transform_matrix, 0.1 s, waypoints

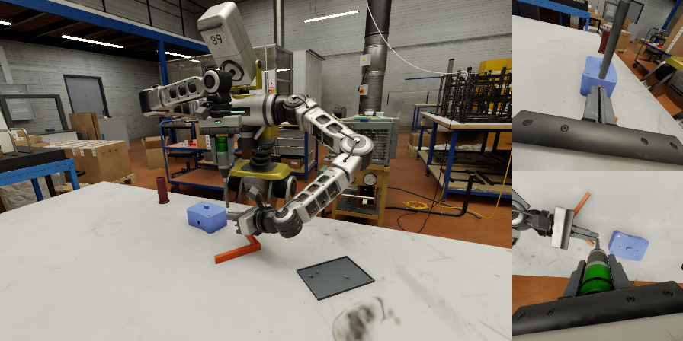R 378 105 251, 1 0 -100, 29 -96 0, 35. L 380 116 73, -24 -95 -21, -97 24 0, 2. Base. Camera 934 491 406, -86 -44 -28, -44 90 -5
right matrix: 0.957 0.289 0.008 0.378 0.289 -0.957 0.000 0.105 0.008 0.002 -1.000 0.251; gripper: 0.035
left matrix: -0.047 -0.970 -0.237 0.380 -0.200 0.241 -0.950 0.116 0.979 0.003 -0.206 0.073; gripper: 0.002
base: 0.000 0.000 0.000

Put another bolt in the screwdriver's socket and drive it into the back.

right matrix: 0.918 0.396 0.008 0.378 0.396 -0.918 0.001 0.105 0.008 0.002 -1.000 0.243; gripper: 0.024
left matrix: -0.041 -0.973 -0.229 0.380 -0.205 0.232 -0.951 0.117 0.978 0.008 -0.209 0.074; gripper: 0.000
